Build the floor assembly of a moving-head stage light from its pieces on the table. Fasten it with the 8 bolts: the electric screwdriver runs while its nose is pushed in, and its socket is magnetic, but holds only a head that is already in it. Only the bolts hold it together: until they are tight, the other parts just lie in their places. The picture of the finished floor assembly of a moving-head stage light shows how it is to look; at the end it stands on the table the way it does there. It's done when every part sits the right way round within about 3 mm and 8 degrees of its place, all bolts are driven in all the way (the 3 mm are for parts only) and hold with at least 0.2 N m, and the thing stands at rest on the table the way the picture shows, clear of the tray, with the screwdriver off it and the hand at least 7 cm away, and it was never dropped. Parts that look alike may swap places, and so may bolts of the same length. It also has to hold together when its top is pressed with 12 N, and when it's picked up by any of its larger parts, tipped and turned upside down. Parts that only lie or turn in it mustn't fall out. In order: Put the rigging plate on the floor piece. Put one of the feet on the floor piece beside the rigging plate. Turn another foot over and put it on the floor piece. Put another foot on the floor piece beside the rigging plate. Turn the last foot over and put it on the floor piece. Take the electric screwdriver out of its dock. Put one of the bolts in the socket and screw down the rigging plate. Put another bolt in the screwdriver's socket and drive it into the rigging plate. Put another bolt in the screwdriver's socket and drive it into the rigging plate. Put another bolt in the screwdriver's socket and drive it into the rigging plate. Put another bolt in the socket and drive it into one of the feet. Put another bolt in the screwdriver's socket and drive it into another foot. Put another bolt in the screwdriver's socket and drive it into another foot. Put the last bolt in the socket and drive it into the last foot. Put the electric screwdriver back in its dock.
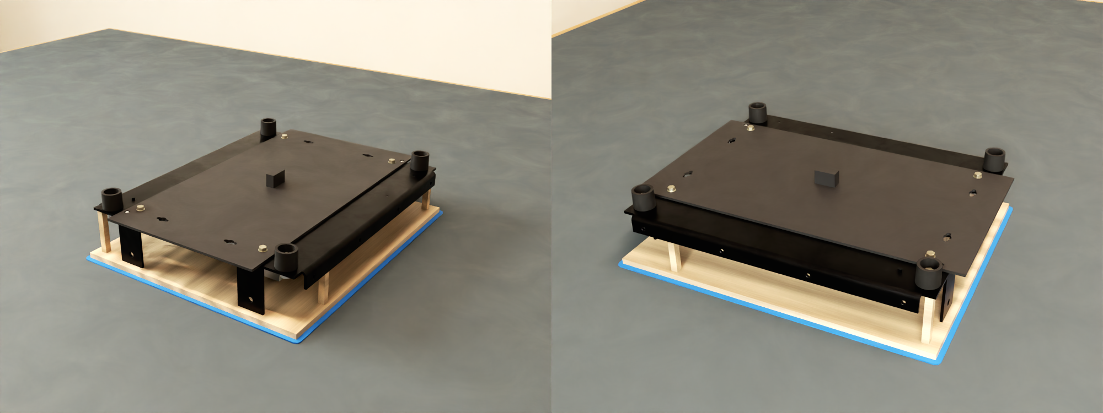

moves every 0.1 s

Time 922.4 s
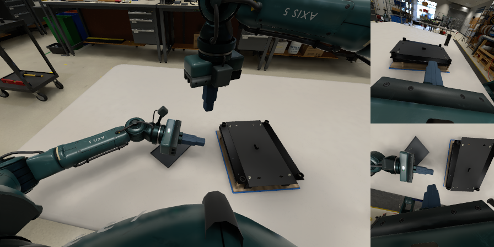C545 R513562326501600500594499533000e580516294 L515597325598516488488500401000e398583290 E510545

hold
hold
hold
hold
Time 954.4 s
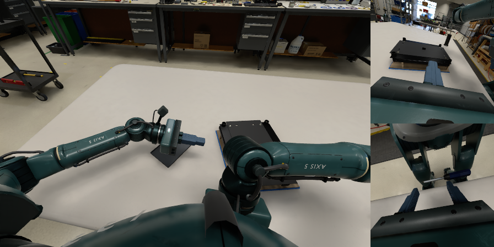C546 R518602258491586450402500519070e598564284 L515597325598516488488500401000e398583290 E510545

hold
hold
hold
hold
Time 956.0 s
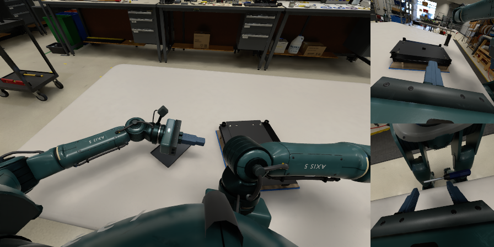C546 R518602258491586450402500519070e598564284 L515597325598516488488500401000e398583290 E510545

hold
hold
hold
hold
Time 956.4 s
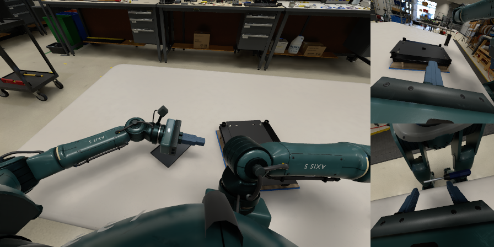C546 R518602258491586450402500519070e598564284 L515597325598516488488500401000e398583290 E510545

hold
hold
hold
hold
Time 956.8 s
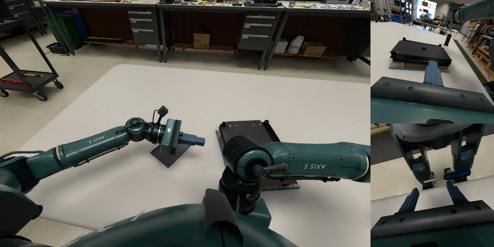C546 R518602258491586450402500519070e598564284 L515597325598516488488500401000e398583290 E510545

hold
hold
hold
hold
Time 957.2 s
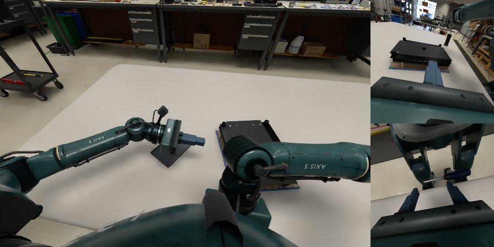C546 R518602258491586450402500519070e598564284 L515597325598516488488500401000e398583290 E510545

hold
hold
hold
hold
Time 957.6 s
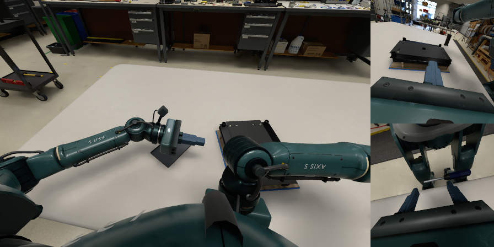C546 R518602258491586450402500519070e598564284 L515597325598516488488500401000e398583290 E510545

hold
hold
hold
hold
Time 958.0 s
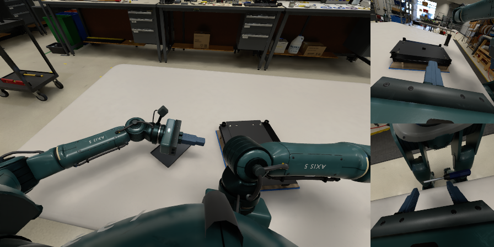C546 R518602258491586450402500519070e598564284 L515597325598516488488500401000e398583290 E510545

hold
hold
hold
hold
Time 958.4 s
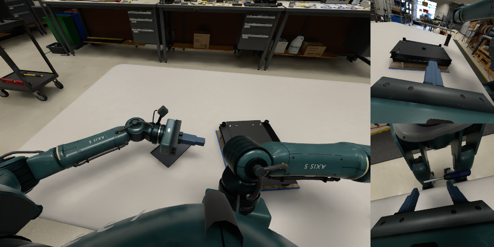C546 R518602258491586450402500519070e598564284 L515597325598516488488500401000e398583290 E510545

hold
hold
hold
hold
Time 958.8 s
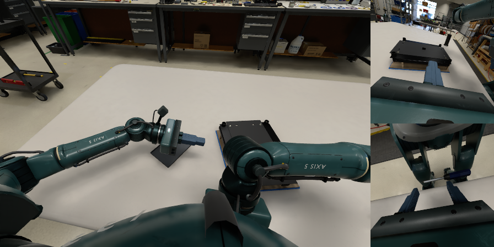C546 R518602258491586450402500519070e598564284 L515597325598516488488500401000e398583290 E510545

hold
hold
hold
hold
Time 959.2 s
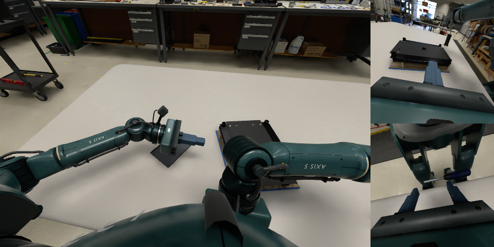C546 R518602258491586450402500519070e598564284 L515597325598516488488500401000e398583290 E510545

hold
hold
hold
hold
